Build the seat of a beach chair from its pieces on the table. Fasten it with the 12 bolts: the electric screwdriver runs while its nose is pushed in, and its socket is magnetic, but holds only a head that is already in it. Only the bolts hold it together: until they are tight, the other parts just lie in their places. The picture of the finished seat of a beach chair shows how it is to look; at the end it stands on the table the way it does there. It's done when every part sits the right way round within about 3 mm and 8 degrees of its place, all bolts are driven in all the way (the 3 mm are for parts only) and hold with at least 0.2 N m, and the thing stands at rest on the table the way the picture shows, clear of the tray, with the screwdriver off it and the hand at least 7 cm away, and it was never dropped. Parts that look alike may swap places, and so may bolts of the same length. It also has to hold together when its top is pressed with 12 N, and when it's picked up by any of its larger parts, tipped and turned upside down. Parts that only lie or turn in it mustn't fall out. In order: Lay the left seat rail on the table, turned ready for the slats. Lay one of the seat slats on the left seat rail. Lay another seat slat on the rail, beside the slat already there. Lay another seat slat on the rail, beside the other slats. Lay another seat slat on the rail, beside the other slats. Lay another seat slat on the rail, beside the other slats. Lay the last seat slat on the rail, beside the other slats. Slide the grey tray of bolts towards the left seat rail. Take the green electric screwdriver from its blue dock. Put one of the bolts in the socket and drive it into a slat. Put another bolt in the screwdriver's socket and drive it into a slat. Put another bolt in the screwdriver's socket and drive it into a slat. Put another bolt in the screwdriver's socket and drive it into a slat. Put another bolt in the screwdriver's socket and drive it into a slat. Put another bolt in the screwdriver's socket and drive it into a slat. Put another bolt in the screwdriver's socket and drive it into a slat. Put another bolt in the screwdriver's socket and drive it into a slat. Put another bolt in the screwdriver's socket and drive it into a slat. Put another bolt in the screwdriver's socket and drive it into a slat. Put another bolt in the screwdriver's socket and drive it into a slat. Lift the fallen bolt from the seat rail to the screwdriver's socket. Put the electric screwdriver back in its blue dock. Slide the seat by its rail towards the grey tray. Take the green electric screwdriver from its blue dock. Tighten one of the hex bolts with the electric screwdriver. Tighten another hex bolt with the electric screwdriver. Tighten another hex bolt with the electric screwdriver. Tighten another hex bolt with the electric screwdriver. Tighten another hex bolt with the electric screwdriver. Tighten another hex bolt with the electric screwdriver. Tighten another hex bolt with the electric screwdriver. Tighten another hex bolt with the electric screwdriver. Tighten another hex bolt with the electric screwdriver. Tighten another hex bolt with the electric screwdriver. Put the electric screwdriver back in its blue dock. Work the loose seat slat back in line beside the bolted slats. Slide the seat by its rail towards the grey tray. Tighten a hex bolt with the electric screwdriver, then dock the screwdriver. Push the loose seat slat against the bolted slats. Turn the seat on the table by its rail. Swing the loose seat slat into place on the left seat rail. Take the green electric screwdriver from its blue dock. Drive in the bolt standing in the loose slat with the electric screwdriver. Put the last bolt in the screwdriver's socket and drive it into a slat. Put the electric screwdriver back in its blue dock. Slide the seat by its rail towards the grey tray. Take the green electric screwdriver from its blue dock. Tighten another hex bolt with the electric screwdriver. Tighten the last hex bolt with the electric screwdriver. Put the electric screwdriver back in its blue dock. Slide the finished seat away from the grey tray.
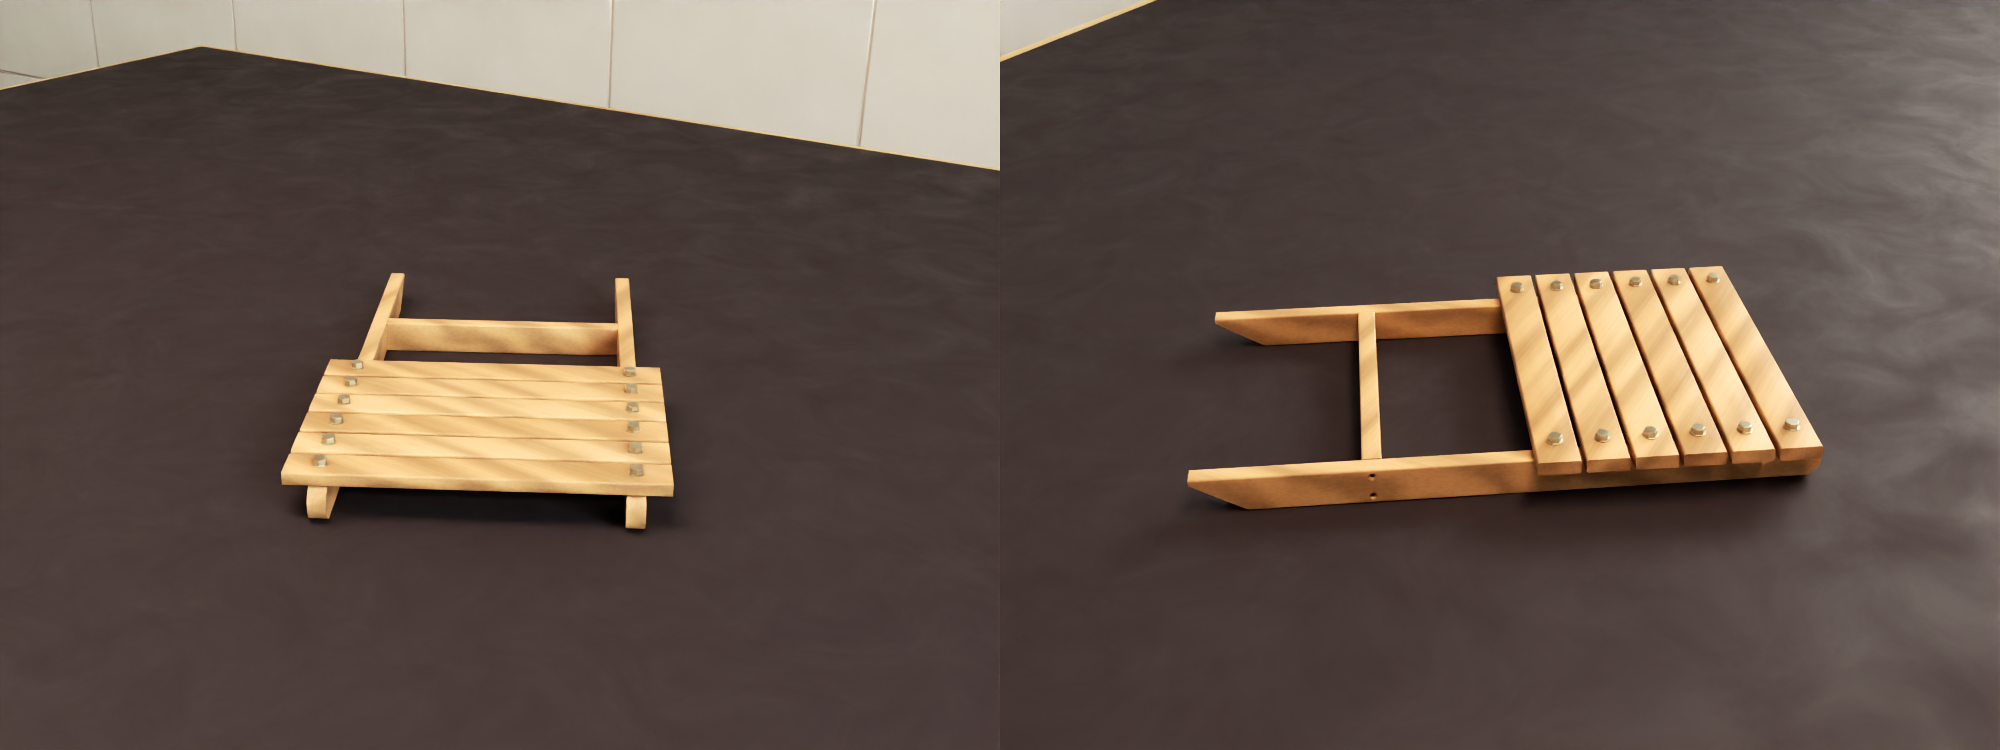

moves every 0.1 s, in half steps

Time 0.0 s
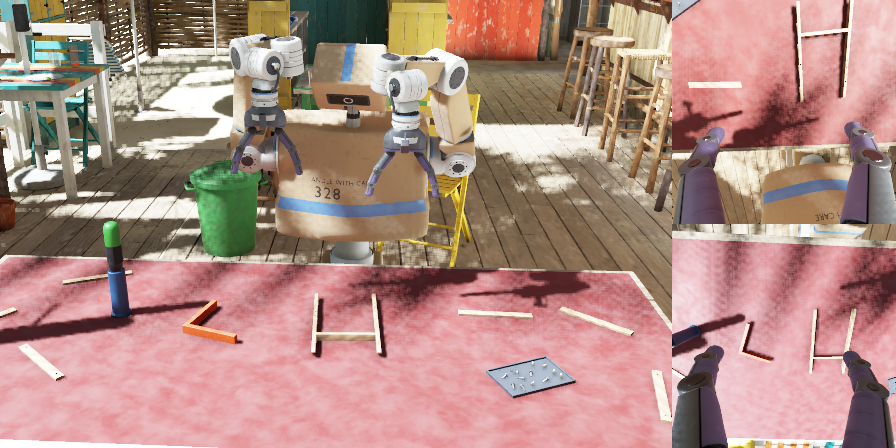C522 R462627640500600499600500495126t500426646i500574647e450572698 L540637630500600500400500505126t500575646i500426647e565578680

R501498502 L502498503
hold
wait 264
L499500503
R500500504e491494492 Le506498490
Re481490488 Le513492486
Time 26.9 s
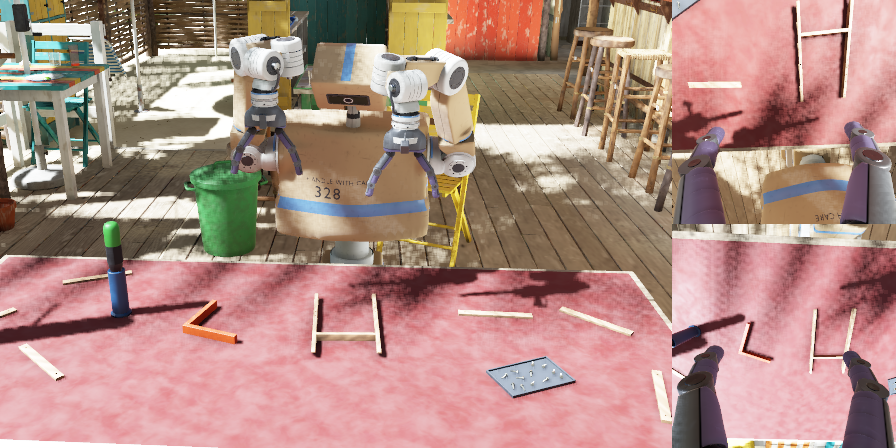C522 R462627640500600499600500495126t500426646i500574647e449571697 L539637630500600500400500505126t500575646i500426647e566578680

Re476486486 Le516488484
R501500502e475484485 L502500503e519488482
Re471482482 Le522484478
Re466480481 Le524482477
Re466478481 L501500502e524482477
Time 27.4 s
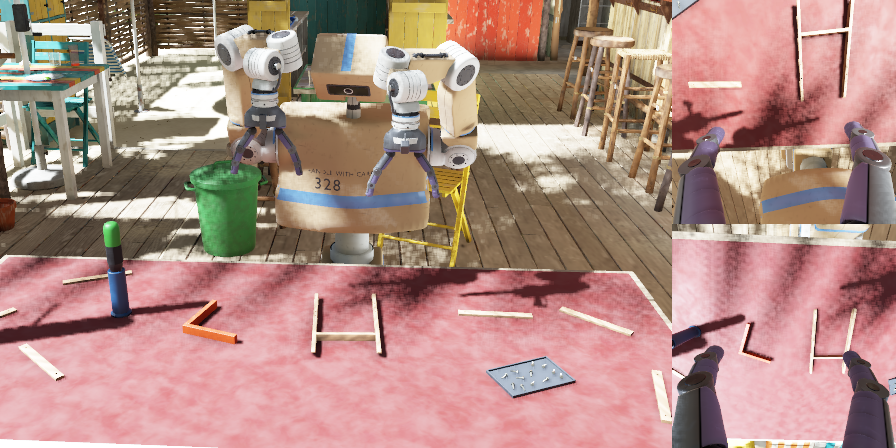C522 R462627640500600499600500495126t500426646i500574647e442567694 L540637630500600500400500505126t500575646i500426647e572574676

Re466478481 Le525480476
Re466476478 Le524478474
Re466474478 Le523476475
Re468474477 Le521476476
Re471476478 Le518478476
